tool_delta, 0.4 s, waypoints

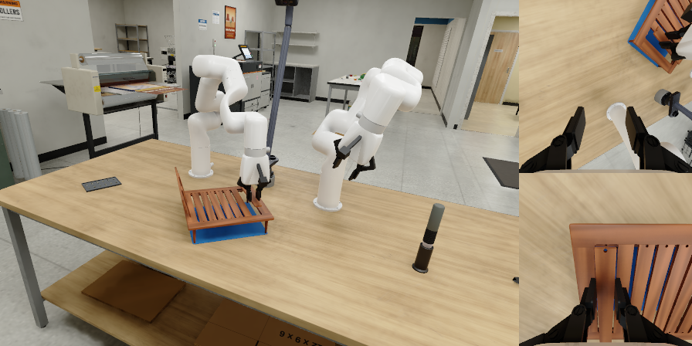R 7 513 1032, 2 100 -6, -95 0 -31, 24. L 291 351 921, -26 94 22, -70 -34 63, 56. Camera 646, 2 38 92, 100 -5 0

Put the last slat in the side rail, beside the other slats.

R498501505500500500496 L462416468514496509500
